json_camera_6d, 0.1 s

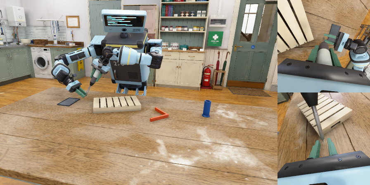R -389 18 1319, 76 65 2, -23 30 -93, 25. L -301 -99 1258, -51 77 38, -83 -56 2, 35. Base. Camera 491, 2 -95 -31
{"right": {"position": [-0.389, 0.018, 1.319], "rotation": [0.612, -0.697, -0.373, -0.227, 0.297, -0.927], "gripper": 0.025}, "left": {"position": [-0.301, -0.099, 1.258], "rotation": [-0.231, 0.303, -0.925, -0.828, -0.561, 0.023], "gripper": 0.035}, "base": [0.000, 0.000, 0.000]}

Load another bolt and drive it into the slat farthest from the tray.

{"right": {"position": [-0.396, 0.012, 1.320], "rotation": [0.613, -0.697, -0.373, -0.227, 0.297, -0.928], "gripper": 0.026}, "left": {"position": [-0.296, -0.105, 1.256], "rotation": [-0.231, 0.302, -0.925, -0.827, -0.562, 0.023], "gripper": 0.025}, "base": [0.000, 0.000, 0.000]}
